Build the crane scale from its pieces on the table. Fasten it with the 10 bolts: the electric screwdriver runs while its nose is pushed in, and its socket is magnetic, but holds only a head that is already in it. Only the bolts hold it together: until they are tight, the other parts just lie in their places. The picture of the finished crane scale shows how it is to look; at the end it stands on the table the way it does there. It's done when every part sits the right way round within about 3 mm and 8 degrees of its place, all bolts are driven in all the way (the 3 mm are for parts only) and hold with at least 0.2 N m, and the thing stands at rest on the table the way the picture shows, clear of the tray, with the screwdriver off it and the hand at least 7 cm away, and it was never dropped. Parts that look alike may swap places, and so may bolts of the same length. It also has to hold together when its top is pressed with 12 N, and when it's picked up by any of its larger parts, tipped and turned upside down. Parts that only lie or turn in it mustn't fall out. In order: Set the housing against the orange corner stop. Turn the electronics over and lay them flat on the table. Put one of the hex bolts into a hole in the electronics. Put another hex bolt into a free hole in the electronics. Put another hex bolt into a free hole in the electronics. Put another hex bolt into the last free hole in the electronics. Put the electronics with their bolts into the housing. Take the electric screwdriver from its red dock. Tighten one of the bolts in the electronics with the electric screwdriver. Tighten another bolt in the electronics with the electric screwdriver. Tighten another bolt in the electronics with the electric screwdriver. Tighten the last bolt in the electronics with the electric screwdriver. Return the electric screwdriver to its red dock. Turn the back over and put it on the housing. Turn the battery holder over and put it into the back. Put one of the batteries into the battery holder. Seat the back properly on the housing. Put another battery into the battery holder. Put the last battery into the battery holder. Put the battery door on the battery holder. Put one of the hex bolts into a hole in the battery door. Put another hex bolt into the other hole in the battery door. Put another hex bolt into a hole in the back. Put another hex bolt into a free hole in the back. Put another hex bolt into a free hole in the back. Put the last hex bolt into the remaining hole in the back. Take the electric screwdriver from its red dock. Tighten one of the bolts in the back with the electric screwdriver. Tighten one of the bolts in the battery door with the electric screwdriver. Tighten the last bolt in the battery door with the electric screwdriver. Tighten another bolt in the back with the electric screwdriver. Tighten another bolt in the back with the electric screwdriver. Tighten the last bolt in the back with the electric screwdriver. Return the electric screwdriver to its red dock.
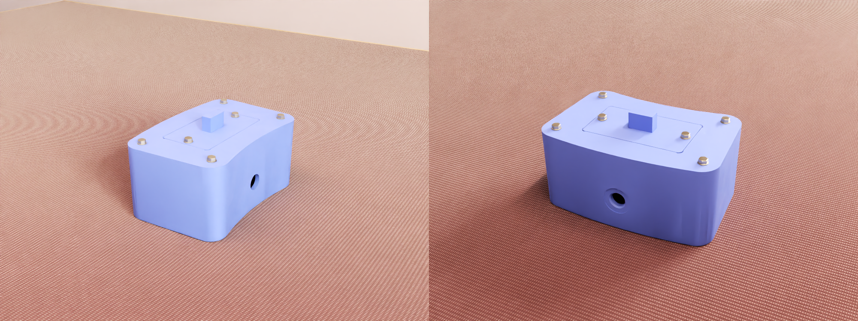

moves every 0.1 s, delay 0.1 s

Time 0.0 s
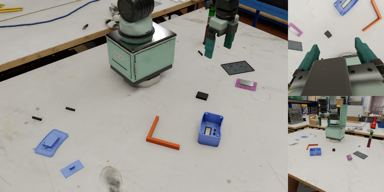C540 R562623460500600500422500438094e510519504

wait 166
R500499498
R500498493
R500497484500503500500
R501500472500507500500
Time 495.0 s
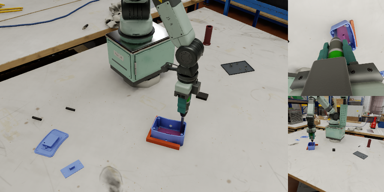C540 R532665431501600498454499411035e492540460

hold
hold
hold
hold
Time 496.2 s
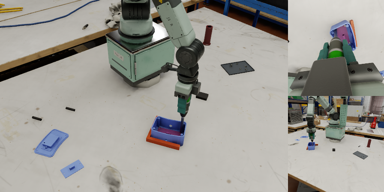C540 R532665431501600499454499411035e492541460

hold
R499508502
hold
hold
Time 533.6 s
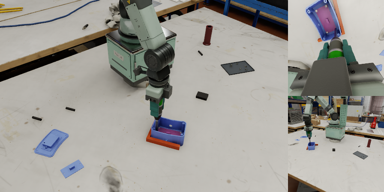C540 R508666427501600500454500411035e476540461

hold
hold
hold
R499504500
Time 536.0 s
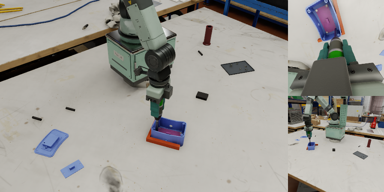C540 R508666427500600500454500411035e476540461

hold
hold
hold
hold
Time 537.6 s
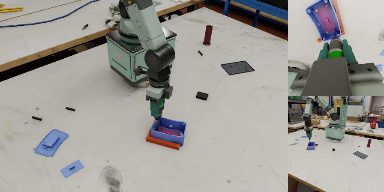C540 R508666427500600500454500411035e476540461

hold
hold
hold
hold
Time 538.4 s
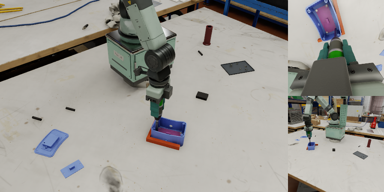C540 R508666427500600500454500411035e476540461

hold
hold
hold
hold
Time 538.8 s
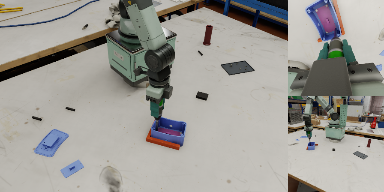C540 R508666427500600500454500411035e476540461

hold
hold
hold
R500508501
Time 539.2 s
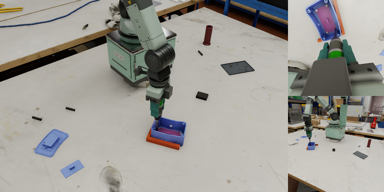C540 R508666427500600500454500411035e476540461

R502506502500500502500
R506504503499500505500
R513504505498500512500
R519504505497500517500
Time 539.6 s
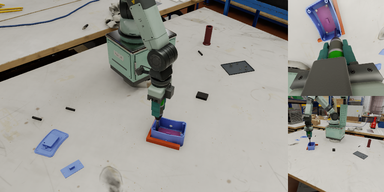C540 R509666428496600499454497411035e480540461

R521506505497500518500
R521507504497501519500e550515494
R521508505497500519500
R518506505497500516500
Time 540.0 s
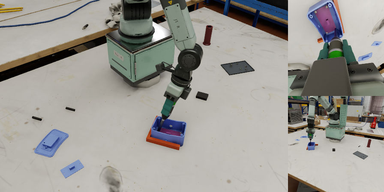C540 R518667429469595494457480412035e503542461

R514503504497500512500
R510500503499501508500
R508497502499500505500
R506492501500500500500
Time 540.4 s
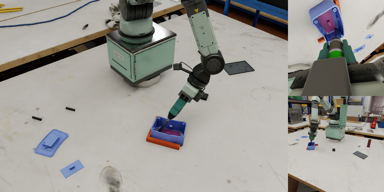C540 R524669431451587490462469413035e517548460

R501486499501500493500
R498483497503500488500
R499484495504500485500
R502487494504500484500
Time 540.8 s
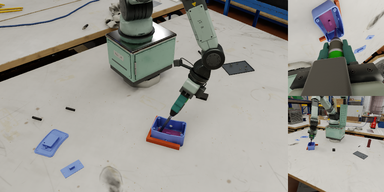C540 R525664431458591491459473413035e512543462

R504490493503500484500
R505492492503500484500
R504495491503500484500
R505498491503500485500
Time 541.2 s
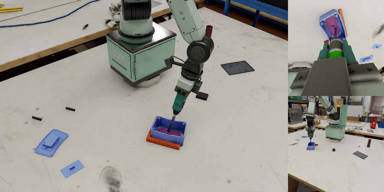C540 R526660428481598496455488412035e498538463

R507501493503500488500
R508503495502500491500
R505505497
R503505498
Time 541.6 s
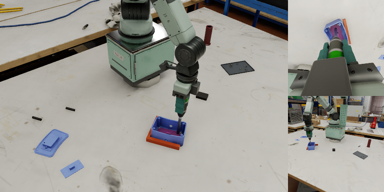C540 R529660425499600500454500411035e489540460

hold
hold
hold
hold
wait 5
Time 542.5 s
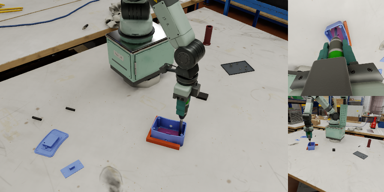C540 R530661424500600500454500411035e489541459

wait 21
R500500499
R499501494
R498503491
R498503492
R499503496
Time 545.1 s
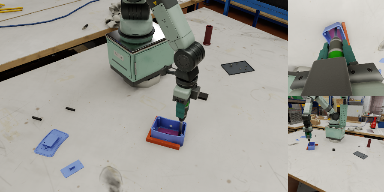C540 R529663422500600501454501411035e489542458

R500502498
R500501499e497503498
R500501499
hold
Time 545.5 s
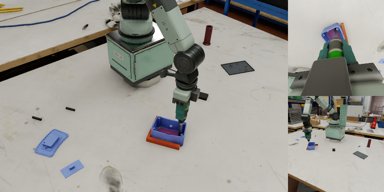C540 R529664421500600500454500411035e489544457

R500500500
R499500500
R498499500
hold
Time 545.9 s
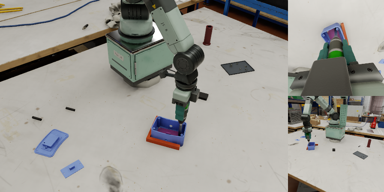C540 R529664421500600501454501411035e488544456

R499499499
hold
R501499499
hold
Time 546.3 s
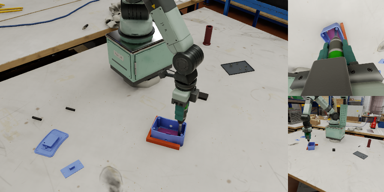C540 R528664421500600500454500411035e488544456

hold
R499498500
R499499500
R499500500
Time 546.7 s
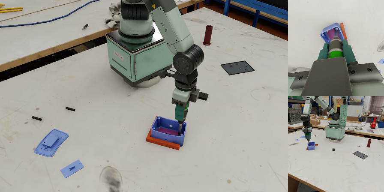C540 R528664421500600500454500411035e488544456

R500502500
R500503500
R500503501
R499504501
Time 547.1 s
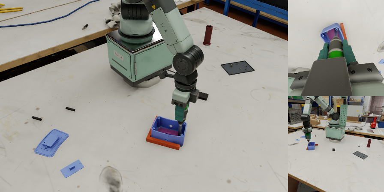C540 R529665421500600500454500411035e488544456

R499504500
R499504500
hold
R500504501
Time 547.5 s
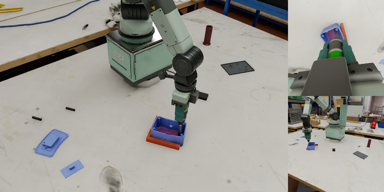C540 R529665420500600500454501411035e488545456

hold
R500504500
R499505500
hold
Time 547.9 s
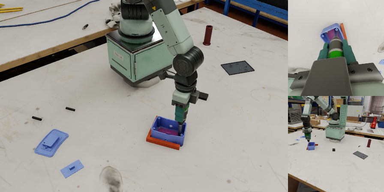C540 R529665420500600501454501411035e488545456

hold
R500504501
hold
hold
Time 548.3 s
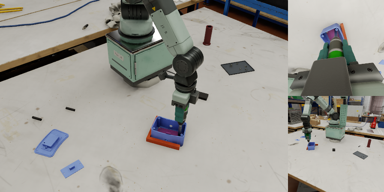C540 R529666420500600500454500411035e488545456

hold
hold
hold
R499504501
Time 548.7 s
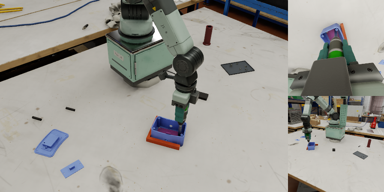C540 R529666420500600500454500411035e489545456

R499505501
hold
R500506501
hold
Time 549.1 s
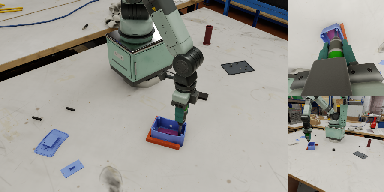C540 R529666421500600500454500411035e488545456

hold
R499506500
R499507500
hold
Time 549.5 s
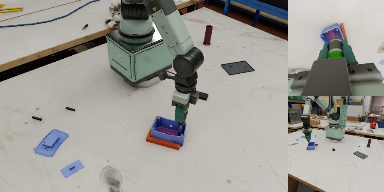C540 R529666420500600501454501411035e489545455

R500508500
hold
hold
hold
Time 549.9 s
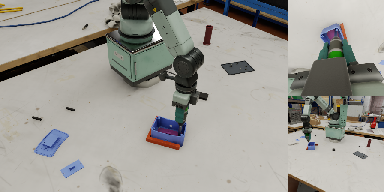C540 R529666420500600501454501411035e489546455

R499509500
hold
R499509501
hold
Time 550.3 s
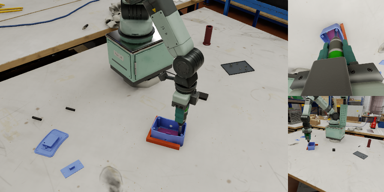C540 R529666420500600501454501411035e488546455

R500510501
hold
R500511501
hold
